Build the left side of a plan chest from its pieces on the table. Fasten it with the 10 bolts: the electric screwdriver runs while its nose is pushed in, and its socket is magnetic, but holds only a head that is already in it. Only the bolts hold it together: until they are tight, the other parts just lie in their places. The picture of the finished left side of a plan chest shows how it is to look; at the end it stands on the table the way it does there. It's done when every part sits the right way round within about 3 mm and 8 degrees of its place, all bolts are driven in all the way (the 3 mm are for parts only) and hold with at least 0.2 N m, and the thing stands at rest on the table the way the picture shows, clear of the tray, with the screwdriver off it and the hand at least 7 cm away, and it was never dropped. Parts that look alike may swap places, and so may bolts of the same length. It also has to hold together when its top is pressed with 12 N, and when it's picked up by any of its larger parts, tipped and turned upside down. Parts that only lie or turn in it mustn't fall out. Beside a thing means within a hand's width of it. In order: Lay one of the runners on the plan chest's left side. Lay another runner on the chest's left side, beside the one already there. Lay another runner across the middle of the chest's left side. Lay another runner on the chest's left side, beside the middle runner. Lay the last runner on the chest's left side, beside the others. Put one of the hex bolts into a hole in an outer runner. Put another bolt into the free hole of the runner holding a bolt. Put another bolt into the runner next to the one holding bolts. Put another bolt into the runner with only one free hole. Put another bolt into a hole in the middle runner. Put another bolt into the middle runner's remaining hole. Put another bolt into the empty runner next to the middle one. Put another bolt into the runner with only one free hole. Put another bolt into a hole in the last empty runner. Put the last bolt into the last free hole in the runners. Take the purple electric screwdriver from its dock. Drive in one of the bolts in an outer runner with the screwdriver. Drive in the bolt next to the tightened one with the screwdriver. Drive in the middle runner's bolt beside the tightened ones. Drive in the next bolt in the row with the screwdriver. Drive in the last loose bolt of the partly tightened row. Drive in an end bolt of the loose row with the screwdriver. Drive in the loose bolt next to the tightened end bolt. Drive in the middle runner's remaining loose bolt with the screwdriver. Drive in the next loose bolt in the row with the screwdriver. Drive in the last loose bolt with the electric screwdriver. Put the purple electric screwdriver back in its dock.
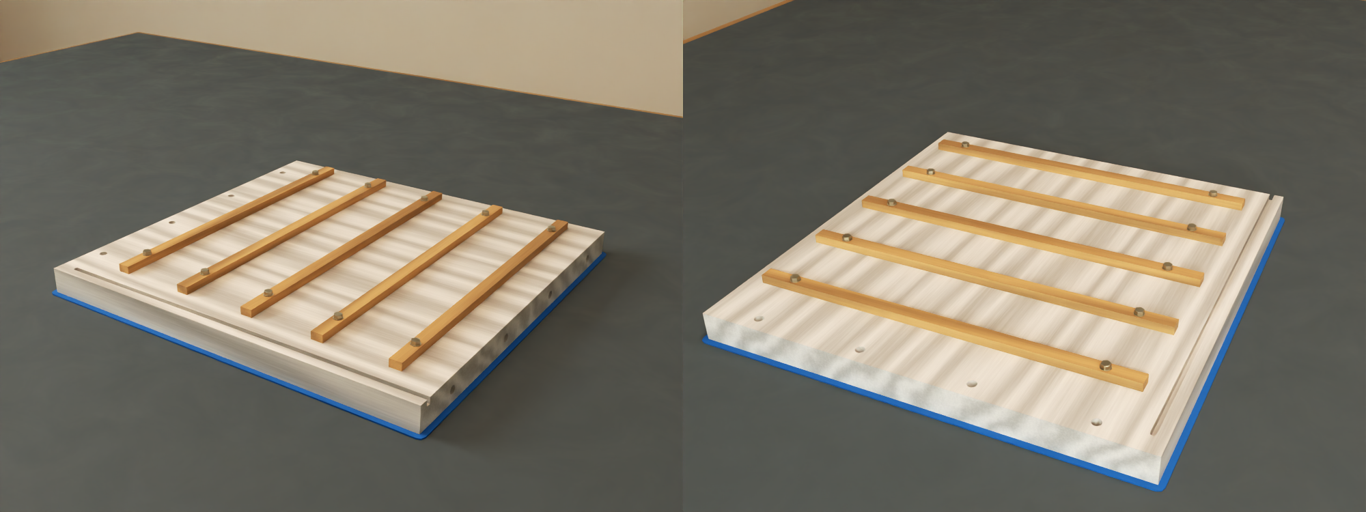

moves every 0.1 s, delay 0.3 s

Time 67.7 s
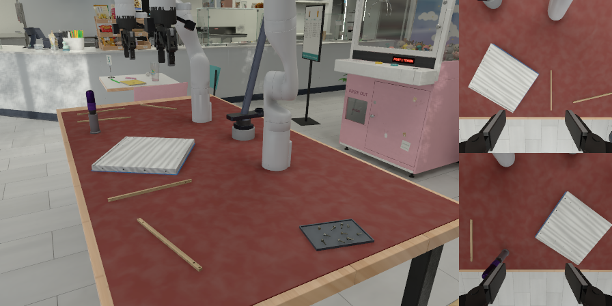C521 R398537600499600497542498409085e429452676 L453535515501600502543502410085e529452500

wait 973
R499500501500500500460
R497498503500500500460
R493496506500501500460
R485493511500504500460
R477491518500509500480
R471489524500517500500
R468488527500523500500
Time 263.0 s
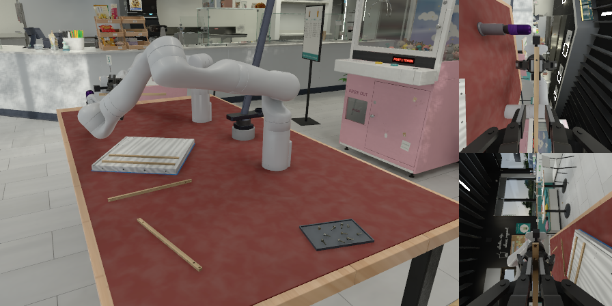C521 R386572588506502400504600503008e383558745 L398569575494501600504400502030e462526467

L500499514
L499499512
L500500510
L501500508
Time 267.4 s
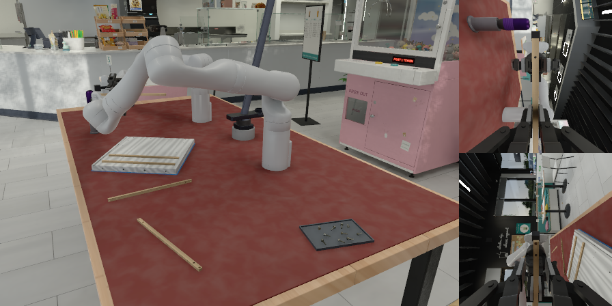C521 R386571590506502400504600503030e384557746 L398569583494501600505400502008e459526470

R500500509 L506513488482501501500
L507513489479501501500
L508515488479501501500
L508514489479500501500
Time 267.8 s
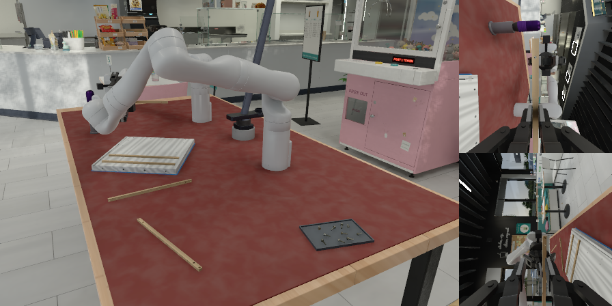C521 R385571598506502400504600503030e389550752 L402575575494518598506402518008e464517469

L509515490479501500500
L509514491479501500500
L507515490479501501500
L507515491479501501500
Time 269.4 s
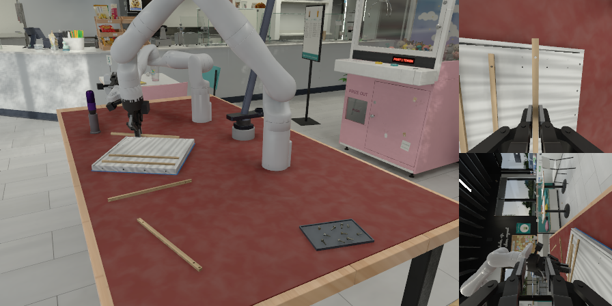C521 R385571598506502400504600503030e389549752 L414603558497597523513477597008e473472521

L504521495492500500500
L503516498
L501508499499500500500
hold
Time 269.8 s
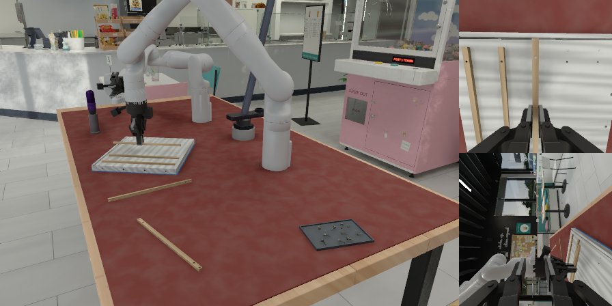C521 R385571598506502400504600503030e389549752 L417612555498600500514500599008e471473540

L501501501
hold
hold
L500500500
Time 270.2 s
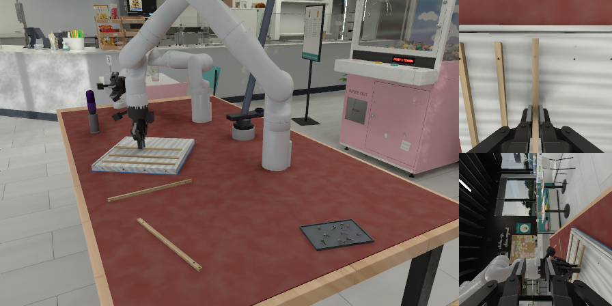C521 R385571598506503400504600503030e389549752 L417614555498600499514501599008e470474541

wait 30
L501501501499500500500
L501502502499500501500
L501504502499500501500
L501504501499500501500
L501504501
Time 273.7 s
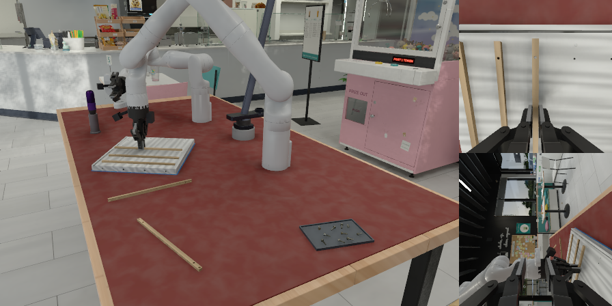C521 R385571598506503400504600503030e389549752 L417615555498600499514502599008e470474541

L501504501
L500503500
L500502500
L500502500
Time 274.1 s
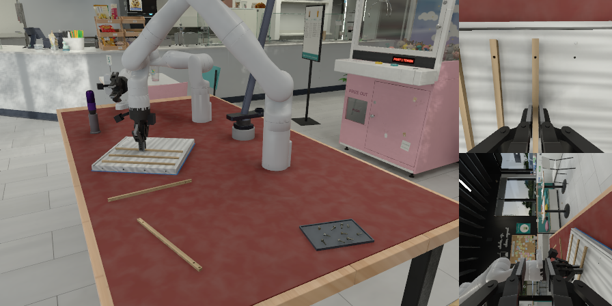C521 R385571598506503400504600503030e389549752 L417616555497600497514503599008e470475543

L500502500
hold
hold
hold
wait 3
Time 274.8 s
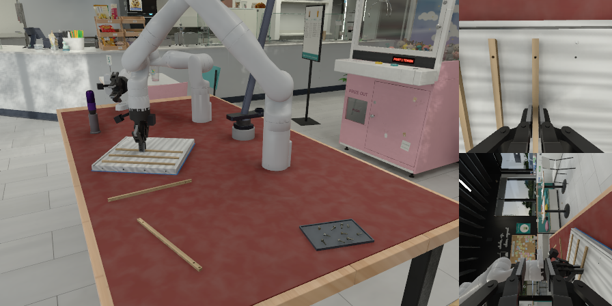C521 R385571598506503400504600503030e389549752 L417617555497600498515503599008e469475543

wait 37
L500502500500500500516
hold
hold
hold
hold
hold
L500501500
L500497500
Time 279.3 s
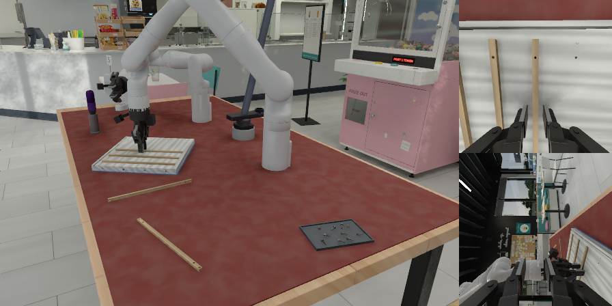C521 R385571598506503400504600503030e389549752 L417617555497600498515503599024e469475542

L501491498500500500506
L502481491
L504477479500499500500
L506481463500496500500
L507488451500492500500
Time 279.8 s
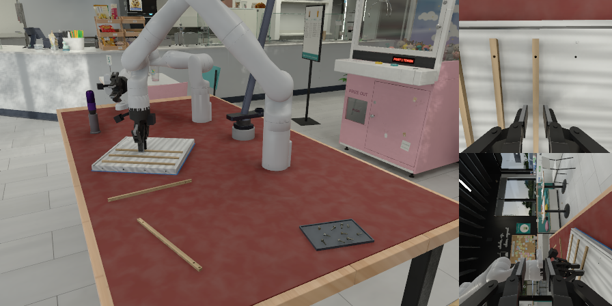C521 R385571598506503400504600503030e389549752 L418614555497600498515503599026e471473541

L508493446500490500500
L508496447501490499500
L507498446501490500500
R500500500 L507500445500489500500
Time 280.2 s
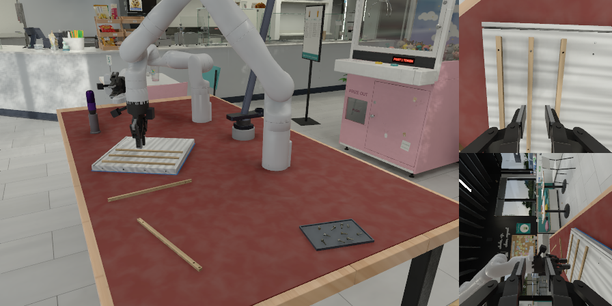C521 R385571598506502400504600503030e390549752 L420608541497600497509503600030e476469534

L507501446500489500500
L506502446500489499500
L506503445500489499500
L506503447501490500500
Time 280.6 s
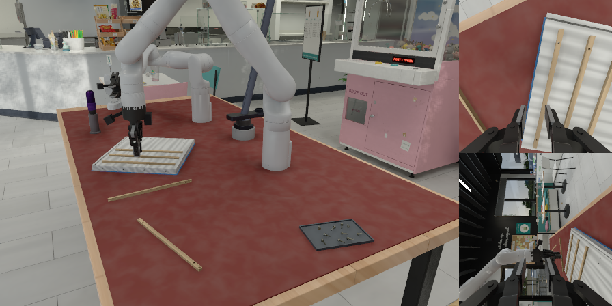C521 R385571598506502400504600503030e390549752 L423607515497600498491502600030e479467520

L505502447500490500500
L505503447500489500500
L505503447500489500500
L507503445500489500500
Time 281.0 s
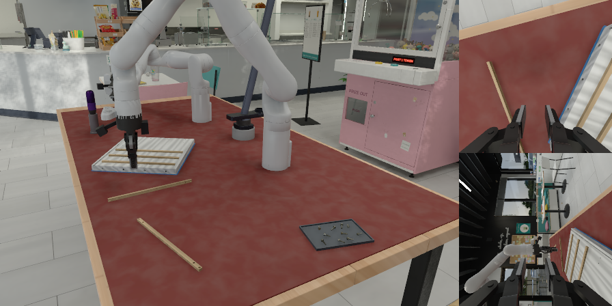C521 R385571598506503400504600503030e390549753 L425608491498600498476502597030e479470508

L506505449501490500500
L507509453500492500500
L505513462500495500500
L503515473
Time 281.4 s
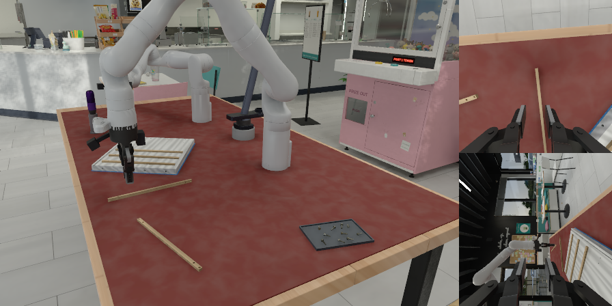C521 R385571598506503400504600503030e390549752 L427609469499600498461501592030e478474496

L502514486500499500500
L500509496
hold
hold
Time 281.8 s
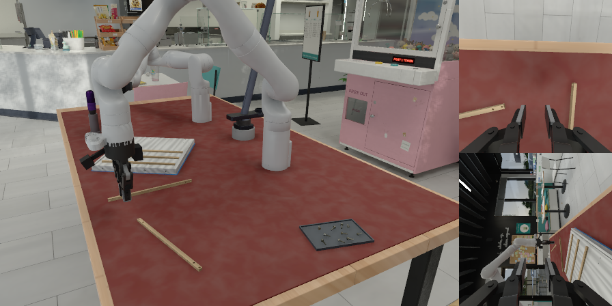C521 R385571598506503400504600503030e390549752 L429615454499600499455501589030e477480488

hold
hold
hold
hold
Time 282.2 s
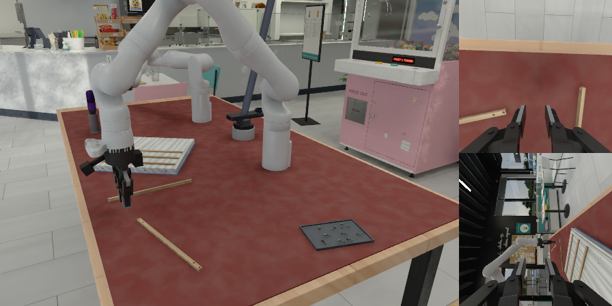C521 R385571598506503400504600503030e389549752 L429616454499600498454501589030e476481488

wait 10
L499500502
L498501505
L495501510
L492501515
L489501520
L488502523
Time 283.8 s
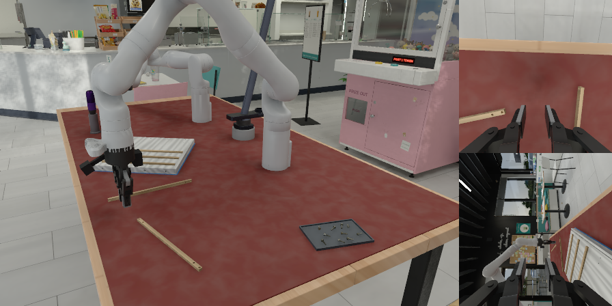C521 R385571598506503400504600503030e390549752 L428616455499600498454501589030e476481489

L488503523
L488504523
L490505521
L492505517
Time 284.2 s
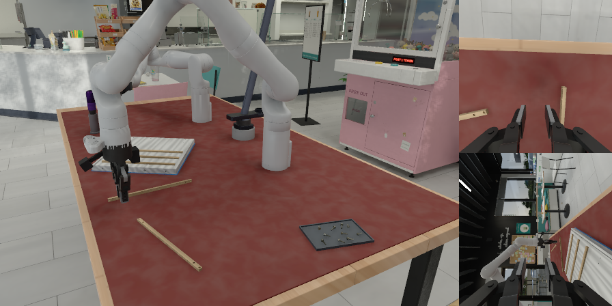C521 R385571598506503400504600503030e389549752 L424617462499600498454501589030e474480493

L495506510
L497507504
L499507501
L500505500
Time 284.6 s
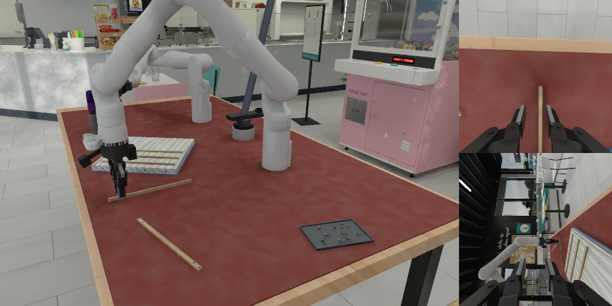C521 R385571598506503400504600503030e389549752 L420619471499600498454501589030e470481498

L500504500
L501503500
L500502500500500500470
hold
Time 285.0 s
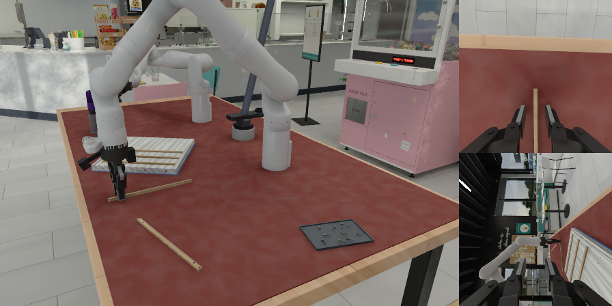C521 R385571598506503400504600503030e390549752 L419621472499600498454501589030e469483498

hold
hold
hold
hold
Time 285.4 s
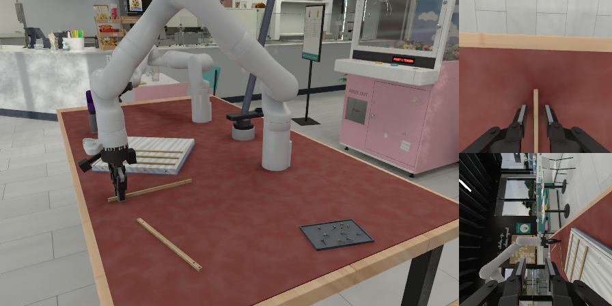C521 R385571598506503400504600503030e390549752 L419622472499600498454501589006e468483498

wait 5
Le502500496
hold
hold
hold
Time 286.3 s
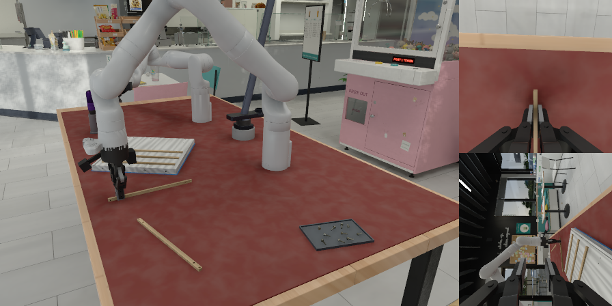C521 R385571598506503400504600503030e390549752 L419622472499600498454501589005e469483497

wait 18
R500498500 L500499500
R501496499 L500496500
R503490497502499500500 L499489501
R505483494505498501500 L498479504
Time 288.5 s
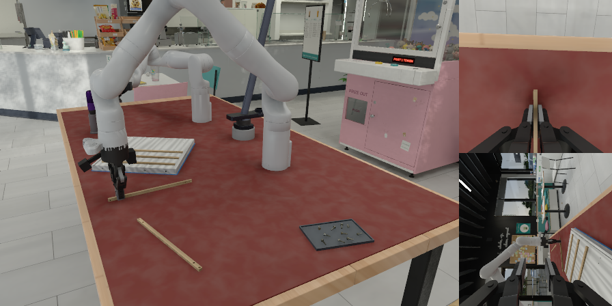C521 R385571598506502400504600503030e390549752 L419622472499600498454501589005e469483497

R507476492508497503500 L496473510501500501500
R509472490511496504500 L493472519504500502500
R509471489513496504500 L492473526508501503500
R512471485514495504500 L491474530510501505500
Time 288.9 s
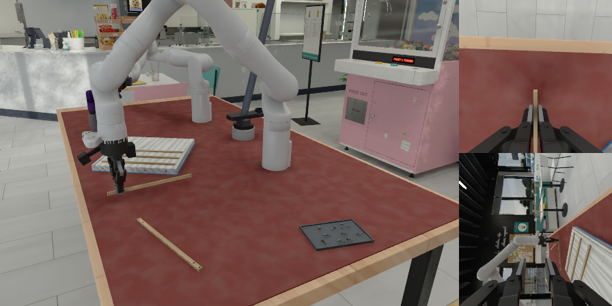C521 R387564596509509401502600509030e388534749 L419614474498600499454500589005e472479499

R514473481514495504500 L491475532511500506500
R519477476515493505500 L490475537512500506500
R523483472515492505500 L489473540513501507500
R527492469515492504500 L488473542514501507500
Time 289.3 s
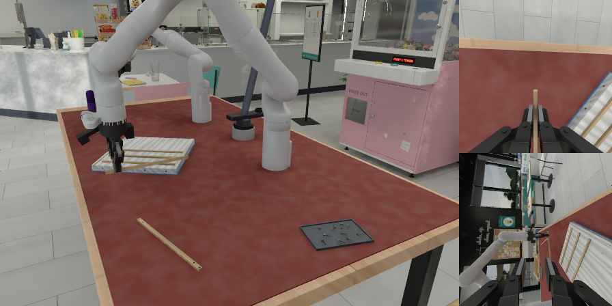C521 R392552591514529406495596529030e396493733 L415603487492599511455486588005e479473499

R527501469516492504500 L488476544514500507500
R527508469516491504500 L488476543514500508500
R526513469515490503500 L489475541514501508500
R524520471515490503500 L488474539514501508500
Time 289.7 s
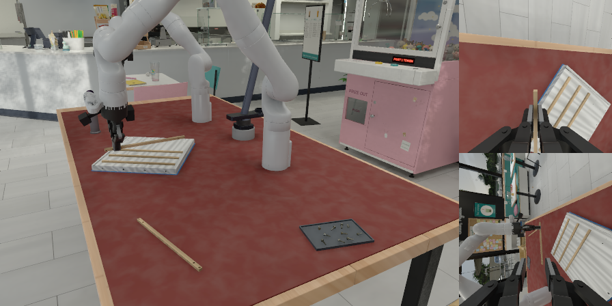C521 R402548579523551417485586549030e408466705 L410591505482594530459465584005e486469497

R521525473515490502500 L490477541514501507500
R517525476511492501500 L490478541514500507500
R512523480506496501500 L489479541513500507500
R508517485 L490481536511500506500
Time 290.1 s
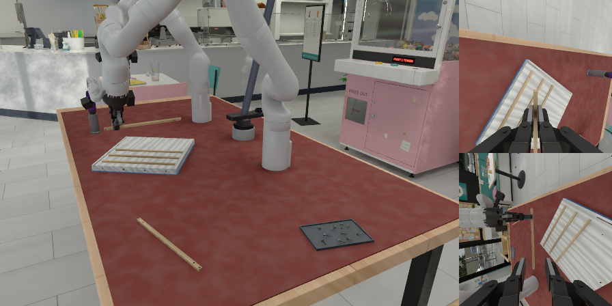C521 R412555567532568434474573563030e410461680 L405580523473584548464445576005e491467494

R506510491501500501500 L492484529508500505500
R502504497 L494488519
L496493511502500501500
R500500500 L498497505
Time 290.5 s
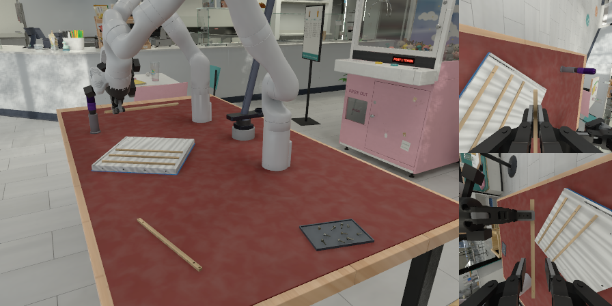C521 R416563561534572440471569566030e407464670 L401571539466573560470432566005e492467492

hold
L500500500
hold
hold
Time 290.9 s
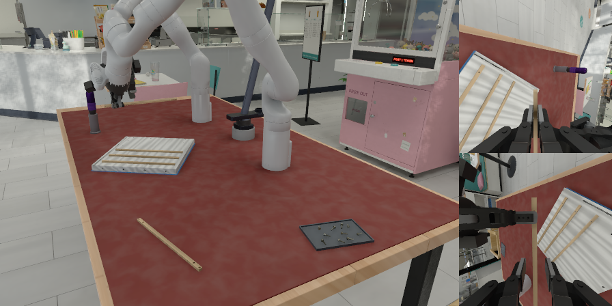C521 R416563560534572440470569566030e407463670 L400570542466572561470430565005e492466493

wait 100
R501502498
R502504496
R503506493500499500500
R503507492
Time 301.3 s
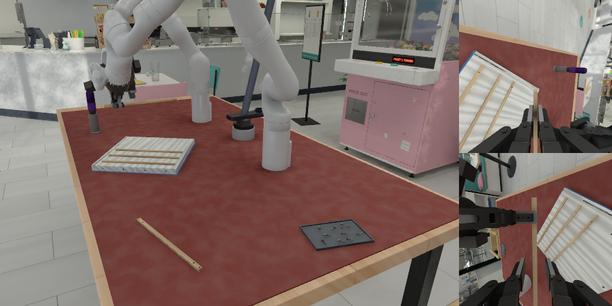C521 R416563560533572440471569566030e407464670 L400569542466572561470430565005e492466493

R503508492501499501500
R503508494
R503506495
R502505496
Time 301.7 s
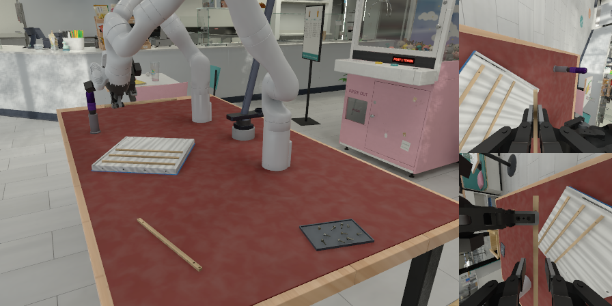C521 R417566557534573441469568566030e405465666 L400569542466572561470430565005e492466493

R502503496
R502503497
R501502498
R501502499500500500469
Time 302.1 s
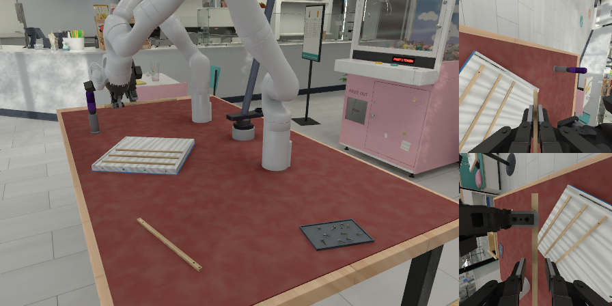C521 R418568555534573441469568566030e404466664 L400569542466572561470430565005e492466493

hold
hold
hold
hold
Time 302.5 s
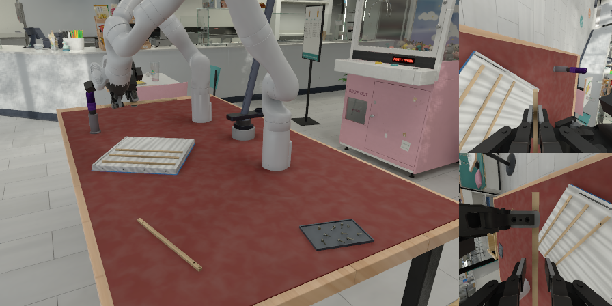C521 R419569554534573441469568566009e403467663 L400569542466572561470430565005e492466493

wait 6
Re506496496
hold
hold
hold
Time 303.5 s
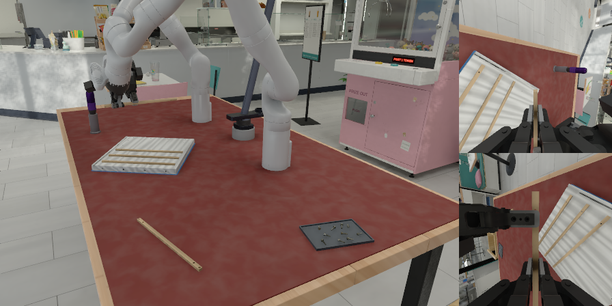C521 R419569554534573441469568566008e404466663 L400569542466572561470430565005e492466493

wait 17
L500500500500500500524
hold
hold
hold
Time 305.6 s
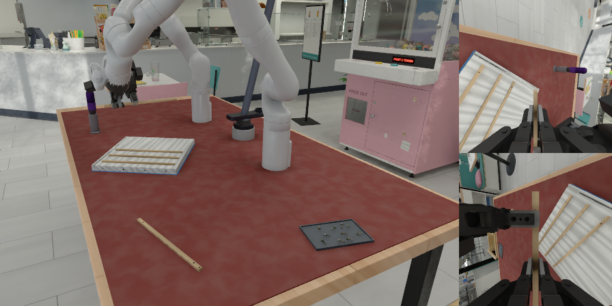C521 R419569554534573441469568566008e405466662 L400569542465571561470430565005e492467493

R500501500
R499503502 L501498498
R498507505 L503495494
R497514509500501500500 L508492484
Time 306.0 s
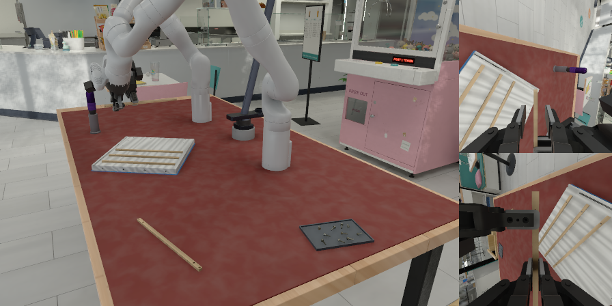C521 R419569554534573441469568566008e405466662 L400569542466572561470430565030e492467493

R498520512502502500500 L513492474499501500500
R501524513508504500500 L517499464495504502500
R502524513514507500500 L519506459492508503500
R504523511517509501500 L519511457489511504500
